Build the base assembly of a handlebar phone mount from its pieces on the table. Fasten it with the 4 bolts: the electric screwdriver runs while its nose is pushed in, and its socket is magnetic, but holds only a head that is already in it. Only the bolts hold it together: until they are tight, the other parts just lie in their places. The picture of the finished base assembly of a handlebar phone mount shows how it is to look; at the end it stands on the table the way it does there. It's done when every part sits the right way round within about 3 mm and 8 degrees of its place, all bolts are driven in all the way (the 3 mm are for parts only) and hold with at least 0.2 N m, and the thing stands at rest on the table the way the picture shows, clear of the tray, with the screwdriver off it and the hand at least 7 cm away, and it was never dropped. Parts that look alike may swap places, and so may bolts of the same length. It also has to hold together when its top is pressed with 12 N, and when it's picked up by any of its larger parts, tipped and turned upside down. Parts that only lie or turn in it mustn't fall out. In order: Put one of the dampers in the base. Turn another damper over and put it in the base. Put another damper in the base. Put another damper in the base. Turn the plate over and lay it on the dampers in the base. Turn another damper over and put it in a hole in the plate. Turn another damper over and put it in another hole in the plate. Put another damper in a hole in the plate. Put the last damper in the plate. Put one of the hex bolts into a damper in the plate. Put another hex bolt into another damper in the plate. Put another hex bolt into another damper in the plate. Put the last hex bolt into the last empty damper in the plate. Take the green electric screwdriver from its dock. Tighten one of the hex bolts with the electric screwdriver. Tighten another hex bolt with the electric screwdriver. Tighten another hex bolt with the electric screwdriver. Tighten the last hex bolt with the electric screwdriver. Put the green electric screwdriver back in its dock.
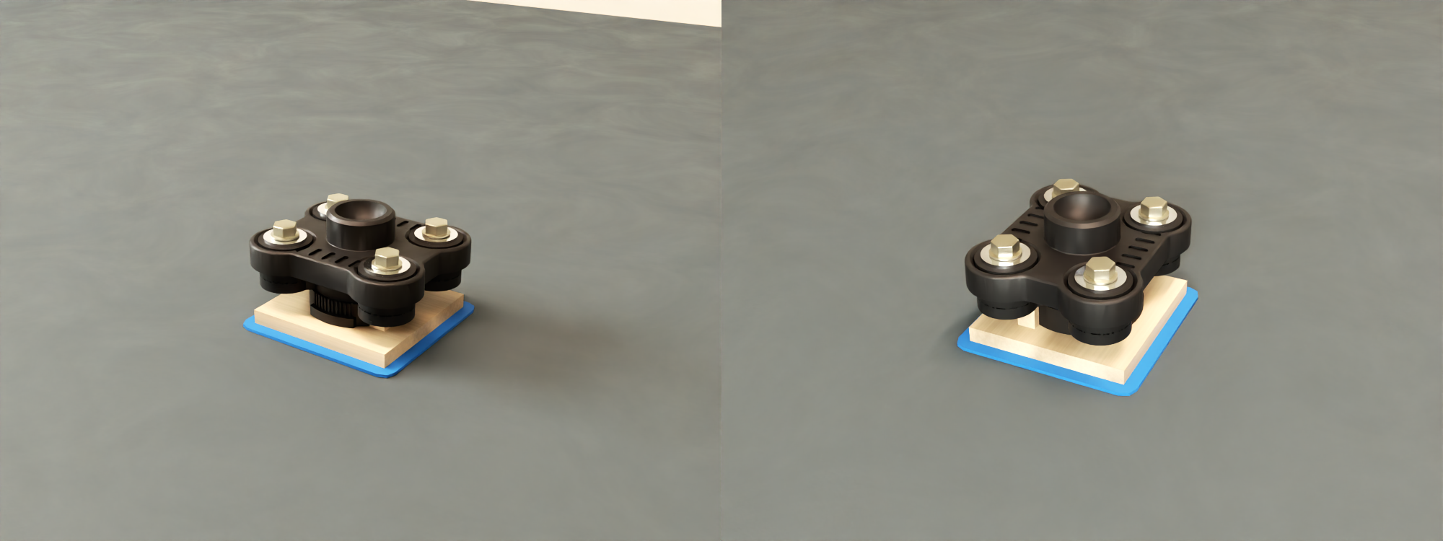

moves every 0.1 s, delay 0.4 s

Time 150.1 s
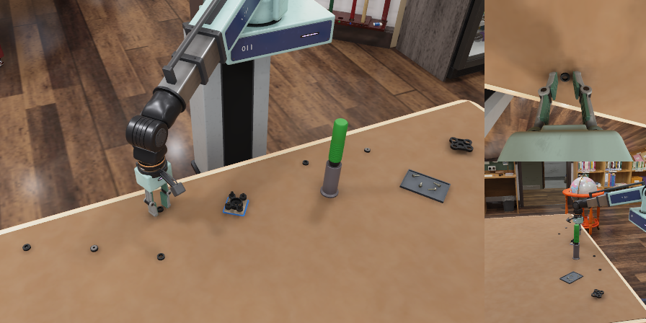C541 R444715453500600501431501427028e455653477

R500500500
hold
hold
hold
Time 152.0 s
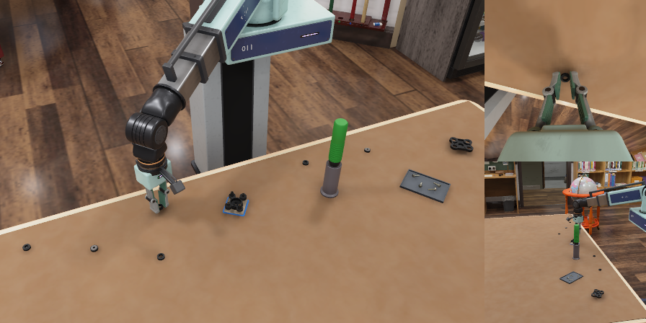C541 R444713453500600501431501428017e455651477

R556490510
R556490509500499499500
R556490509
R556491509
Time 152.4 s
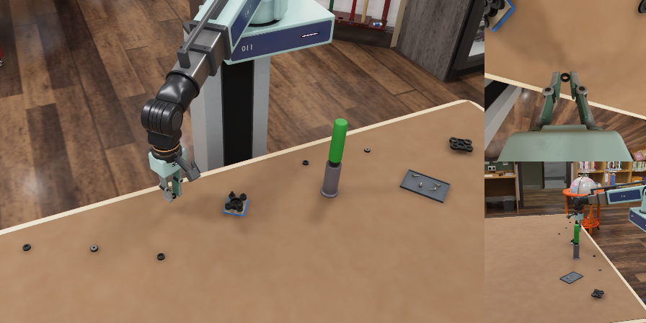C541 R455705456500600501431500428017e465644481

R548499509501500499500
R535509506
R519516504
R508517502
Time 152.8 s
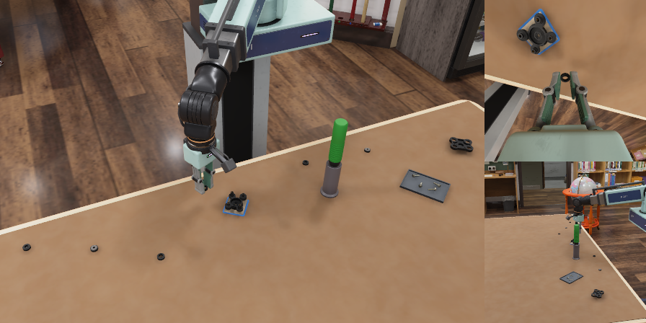C541 R475702459499600500431500427017e482641485

R502513501
hold
R500503500
hold
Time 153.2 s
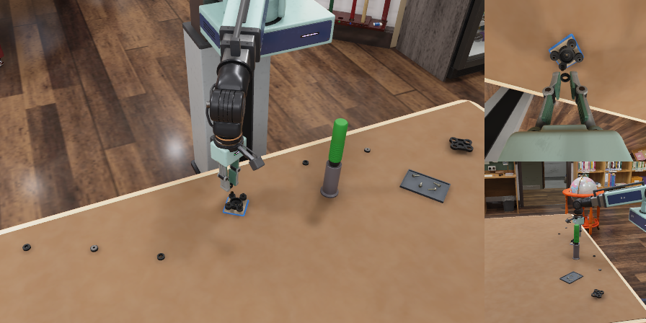C541 R489703461500600501431501427017e493642487

hold
hold
hold
hold
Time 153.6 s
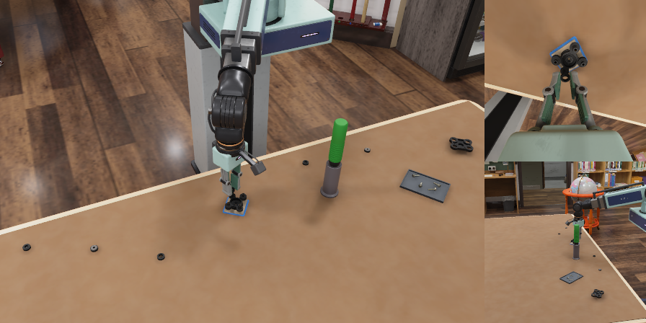C541 R489707462500600501431501427017e493645487

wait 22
R501501499
R502503499499500500500
R502505499
R501506500
R500506500
R500506500
hold
R500502500
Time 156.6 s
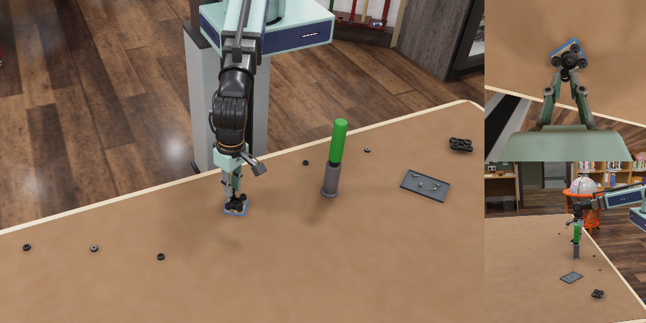C541 R490708461500600501431501427017e494646487

hold
hold
hold
hold
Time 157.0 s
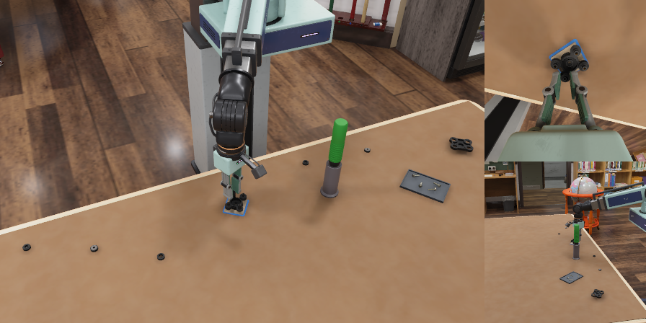C541 R490710461500600500431501427017e493648487

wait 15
R500499501502500501500
hold
hold
R500500500501500500500
R500500500
hold
hold
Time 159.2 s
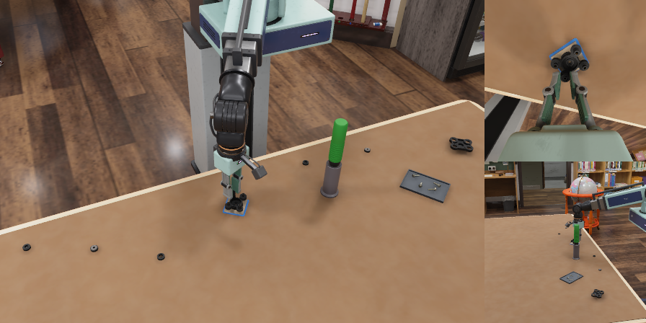C541 R490710462499600502431501427017e494647487

hold
hold
hold
hold
R500500500500500500514
R500500500500500500507
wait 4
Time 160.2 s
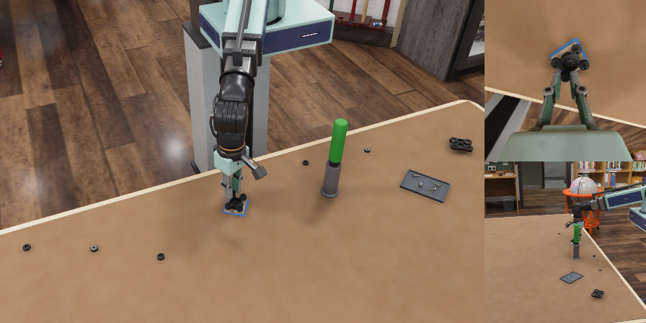C541 R490710462499600503431502427017e494647486

hold
hold
hold
hold
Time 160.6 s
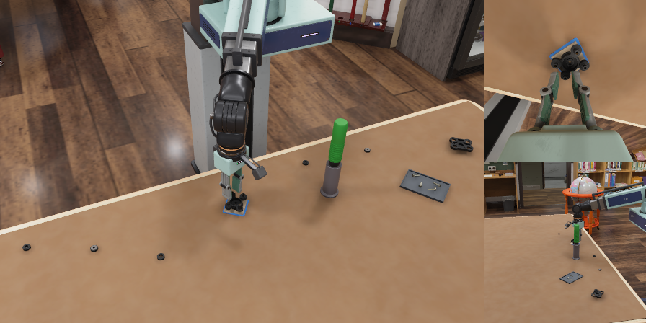C541 R490710462499600503431502427024e494647486

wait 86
R500497500
R500491500
R498483498
R495474493
R487476484500500500504
R475488471
R465502461499500500500
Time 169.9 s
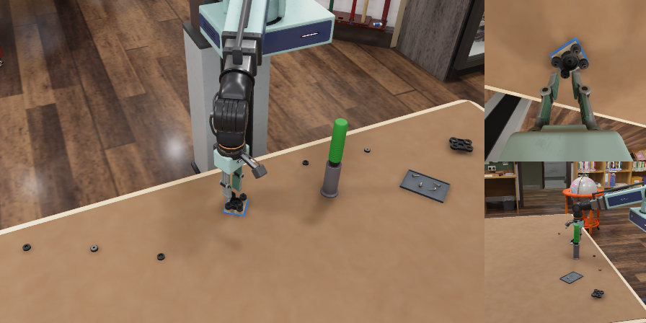C541 R490708462499600503431501427024e494646486

R459509454
R458511452
R458511452
R458512452
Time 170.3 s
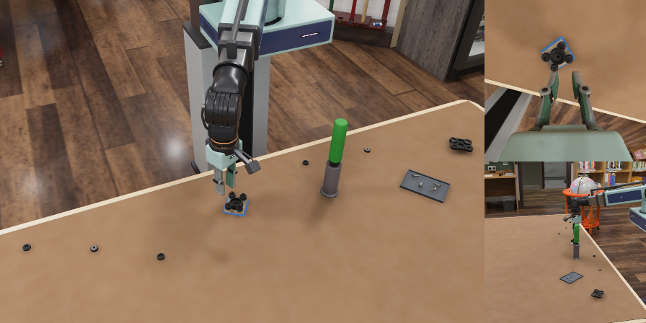C541 R484701455500600502431501427029e490641482

R457512452499501500500
R458511453
R460510456
R467508463
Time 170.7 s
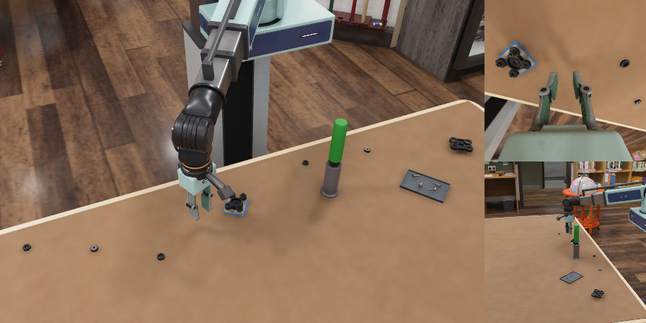C541 R469705438500600502431501427028e478644466

R475506473
R484503483
hold
hold
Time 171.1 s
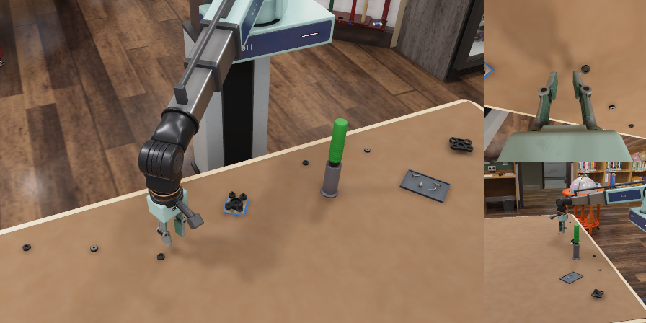C541 R455709422500600501431501428028e464648449

hold
R500500500
hold
hold
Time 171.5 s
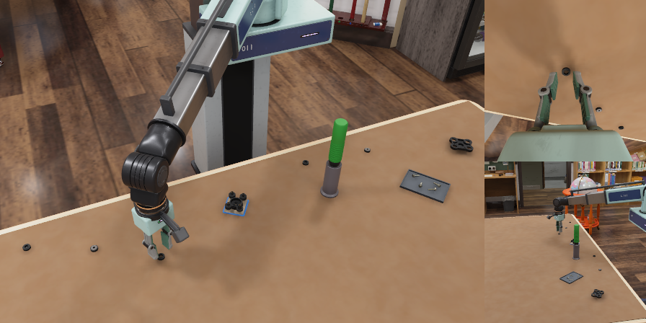C541 R450710417500600501431501428028e458650441

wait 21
R500502499
R500504499
R500508499
R500511500
R500513500
R500511500
R500508500
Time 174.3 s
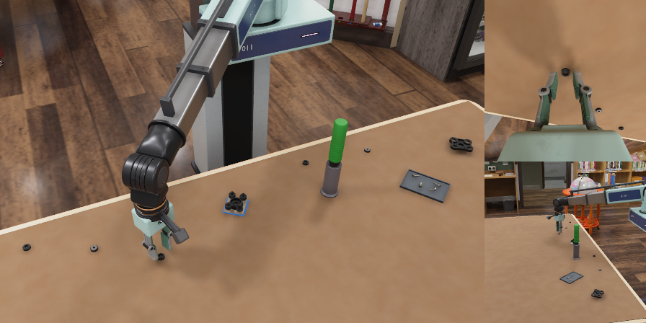C541 R450711416500600501431501428028e458650441

hold
hold
hold
R500500500499500500483
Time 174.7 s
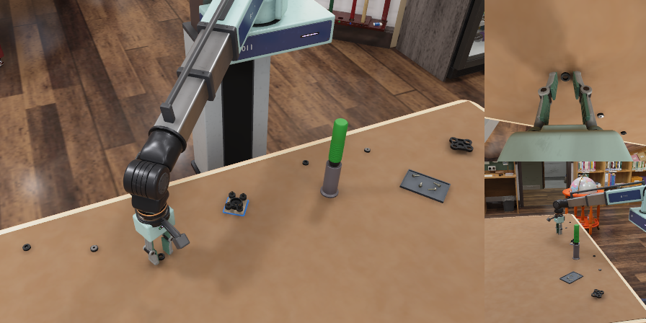C541 R450715416500600501431501428028e458654441

hold
hold
hold
hold
hold
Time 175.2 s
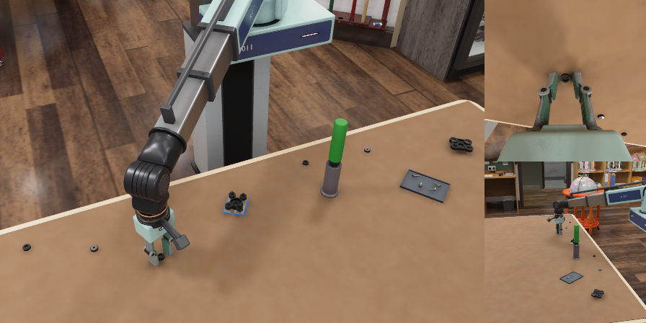C541 R450716416500600501431501428028e458655441

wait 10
R500499500
R500494500
R501486500
R507479506
R517475513
R530478524
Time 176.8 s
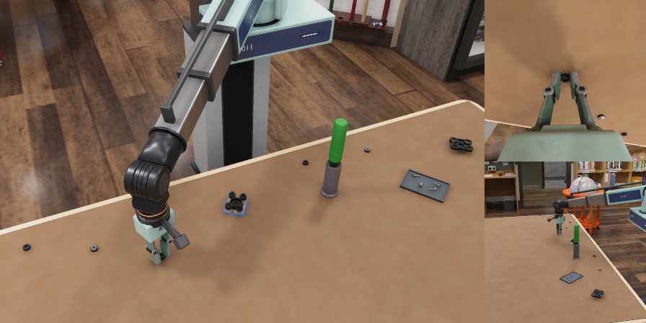C541 R450716416500600500431500428017e458654441

R542483532
R548489538
R551493540
R551494540
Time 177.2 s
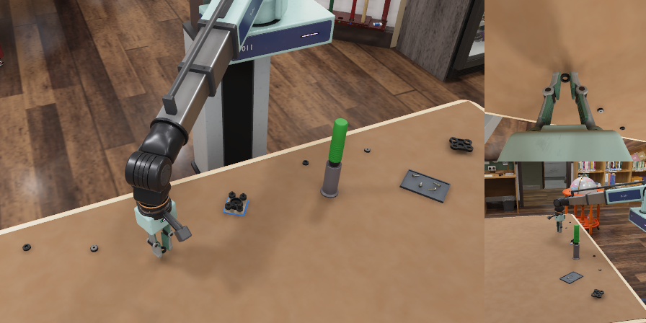C541 R452709418500600500431500428017e460649443

R551493539
R551492538
R550493537
R543500532
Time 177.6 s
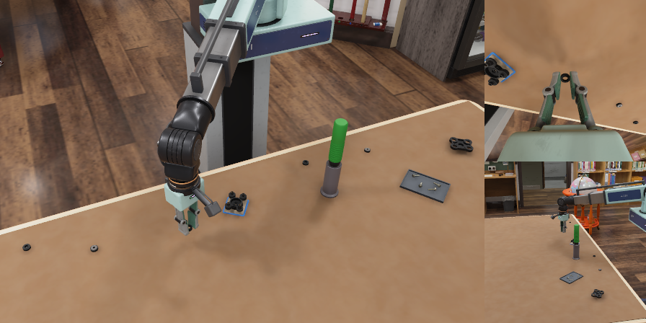C541 R467704430499600500431500428017e474644456

R534508526
R521514517
R510516508
R503512502
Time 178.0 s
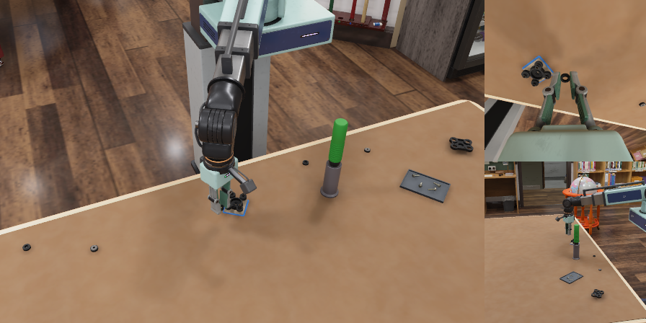C541 R485702443499600500431499428017e490642470

hold
hold
R500500500
hold
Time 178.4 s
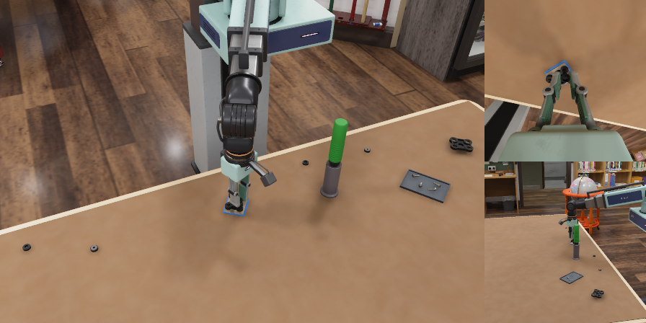C541 R495706451500600500431500428017e497645477

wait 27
R500502501
R499503501
R499505501
R500505500
R500505499
R500505499
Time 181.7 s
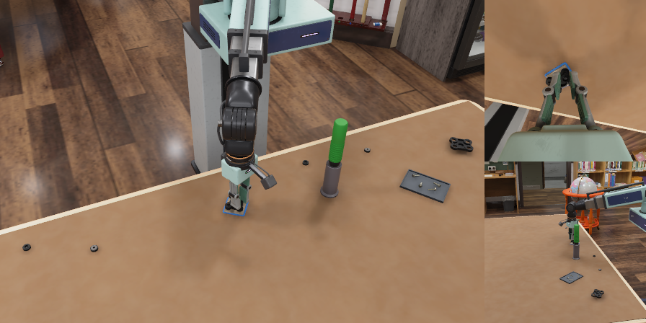C541 R495707451500600500431500428017e498646477

R500506499
hold
hold
hold
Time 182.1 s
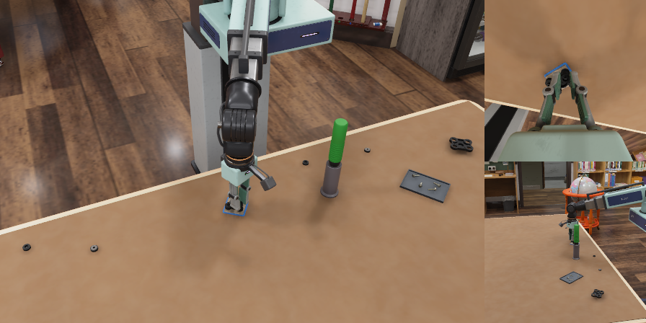C541 R494708451500600500431500428017e497647477

hold
hold
hold
hold
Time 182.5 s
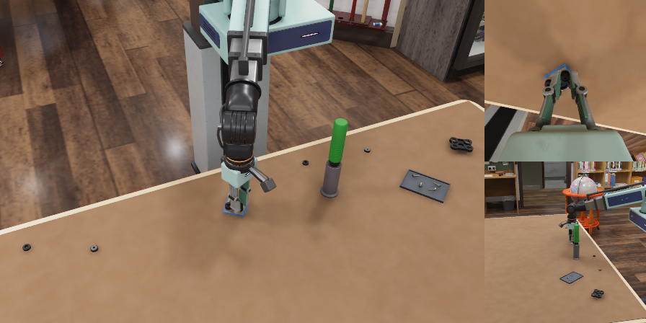C541 R494710451500600500431500428017e497648477

hold
hold
hold
R500500500500500500514
R500500500500500500507
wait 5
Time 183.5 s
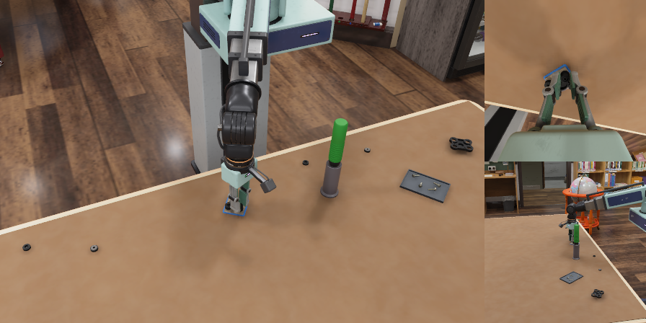C541 R494710451500600500431500428017e497648477

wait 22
R499499500
R499496500
R499495500
R500494499
R500495499501500500500
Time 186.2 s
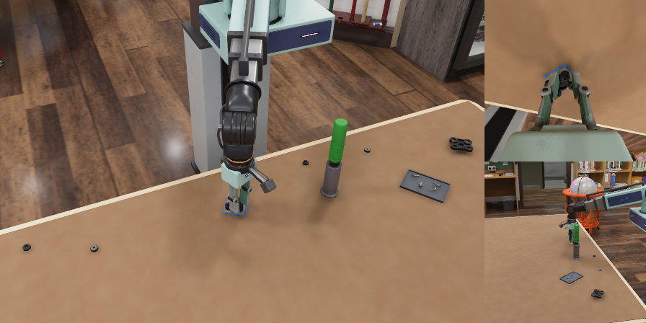C541 R494710451500600500431500428024e497648477

hold
hold
hold
R499500500500500500490
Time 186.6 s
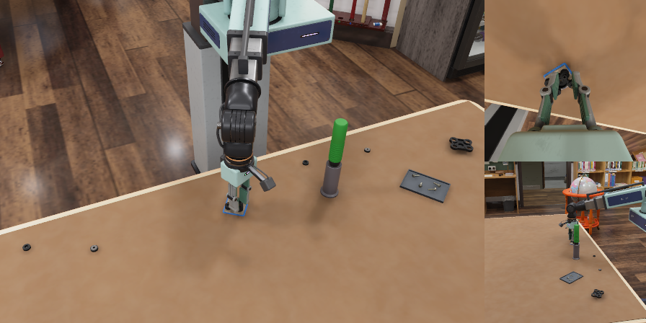C541 R494709451500600500431500428024e497647477

hold
hold
hold
hold
hold
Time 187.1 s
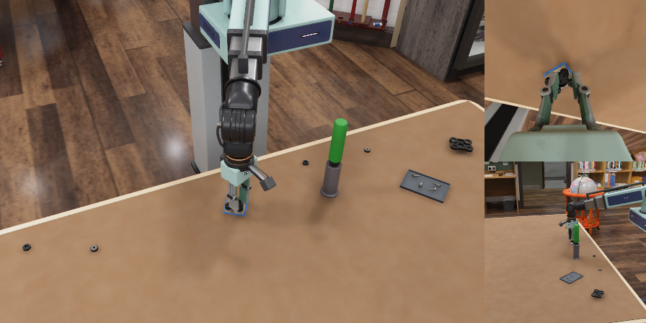C541 R494708450500600501431501428024e497646476

hold
hold
hold
hold
hold
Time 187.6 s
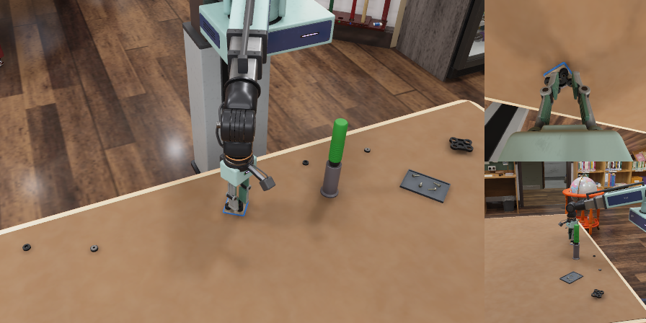C541 R494708450500600501431501428016e497646476

R500502500
R500504500
R501506500
R501506500
R501505500
hold
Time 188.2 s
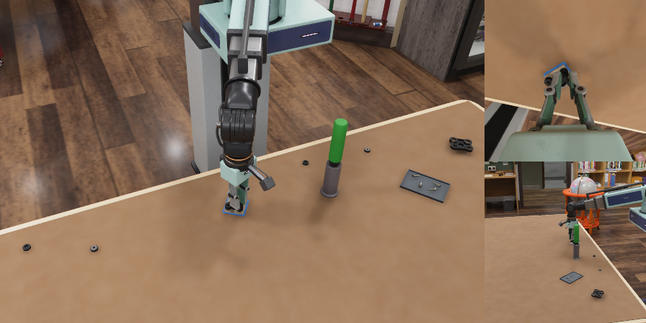C541 R494708450500600501431501428014e497646476

R501502500
R501501501
hold
R501500501
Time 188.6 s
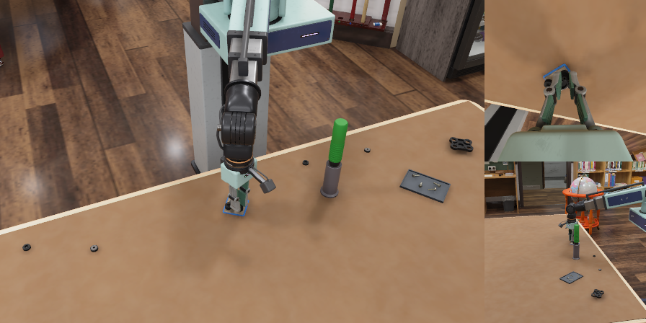C541 R494710450500600501431501428014e497648476

hold
hold
R501498500
R501495500
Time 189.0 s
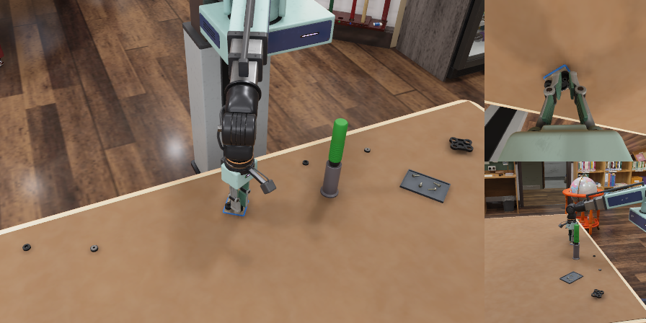C541 R494710451500600501431501428014e497648476

R500493500
R499493500
R499495500
R500497500500500500510
R500499500
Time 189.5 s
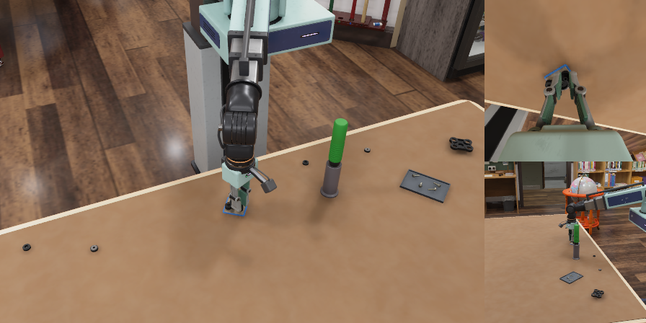C541 R495709451500600501431501428014e498648476

hold
hold
hold
hold
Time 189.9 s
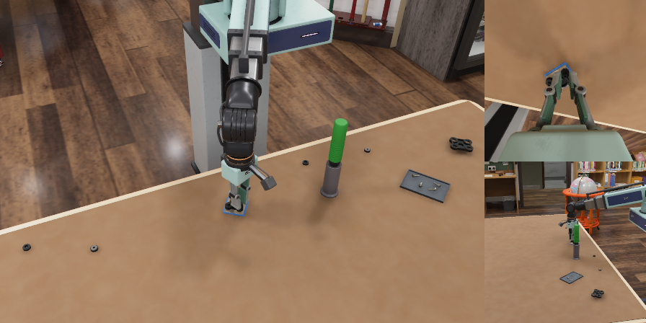C541 R495708451500600501431501428014e497646477

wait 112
R500495500
R500489500
R500475501
R500461501
R499447501
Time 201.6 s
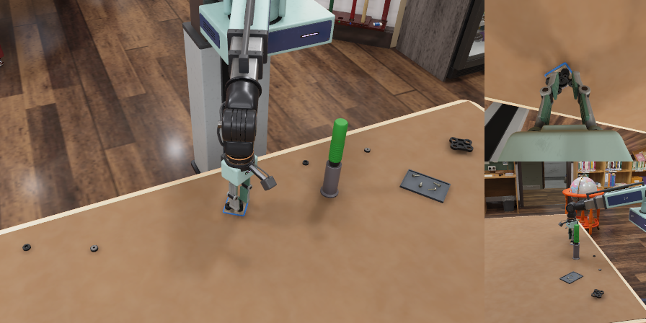C541 R495708451500600501431501428024e497646477

R499440500
R500436500
R502436501
R506438504501501500500
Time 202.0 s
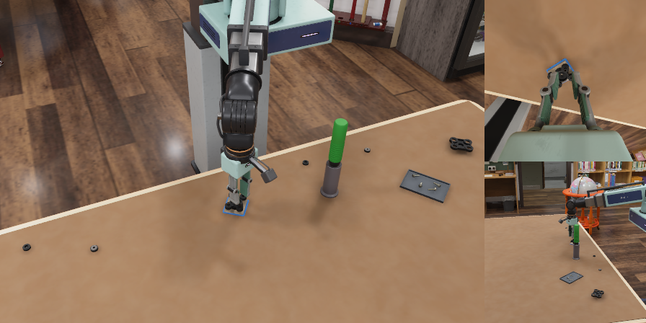C541 R495700451500600501431501428024e497640477

R511440507501502501500
R521447514502504502500
R531455522503506502540
R541470530504509503540
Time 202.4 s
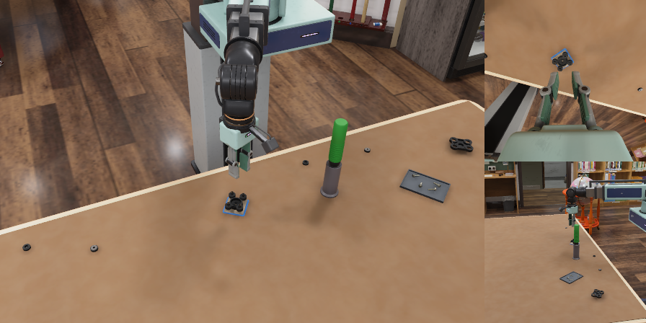C541 R495678451500600501430500428024e497622478

R547484535505510503540
R550499536505511504537
R550508534505511503500
R551516531505512503500
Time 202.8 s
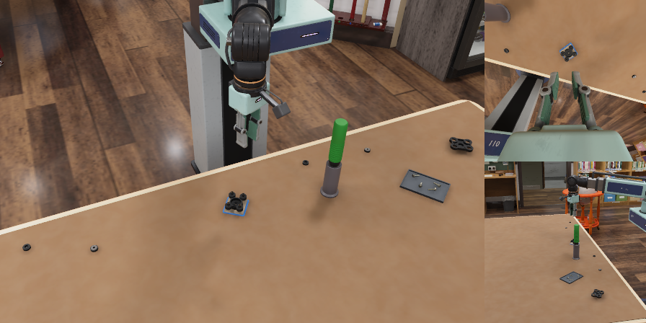C541 R501659455498600503427500431024e503607481

R551520529506512503500
R552523529506511503500
R552523529506511502500
R553523530506511502500
